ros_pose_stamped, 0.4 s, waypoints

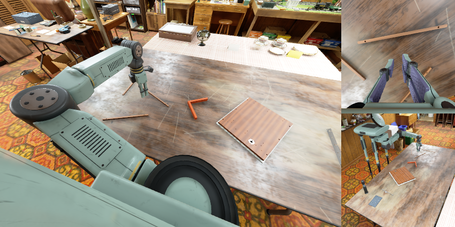R 655 342 829, -1 -1 -100, -57 -82 1, 21. Base. Head 19 53. Camera 226 24 1302, 56 19 -80, 32 -95 0
pose: {position: {x: 0.6546, y: 0.3418, z: 0.8290}, orientation: {x: 0.954, y: -0.301, z: -0.002, w: 0.005}}
gripper: {position: 0.0205}
base: {forward: 0.0000, left: 0.0000, turn_left: 0.000}
head: {pan: 0.326, tilt: 0.932}

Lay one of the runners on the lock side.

pose: {position: {x: 0.6742, y: 0.4736, z: 0.8280}, orientation: {x: 0.999, y: -0.053, z: 0.000, w: -0.001}}
base: {forward: -0.0002, left: -0.0001, turn_left: 0.000}
